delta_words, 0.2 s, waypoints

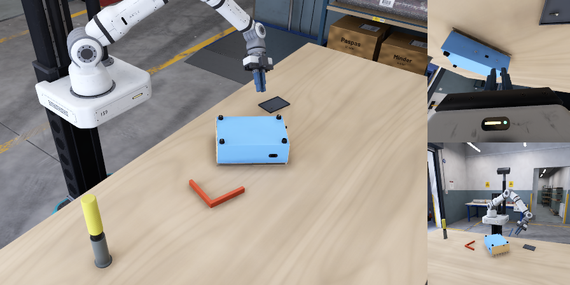R 179 835 1454, 10 71 -70, 85 30 43, 11. Base. Camera 978, 0 60 80, 100 0 0

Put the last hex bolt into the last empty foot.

R right 9 down 7 away 12 tipaway 5 cw 6 tipright 4 B500500500
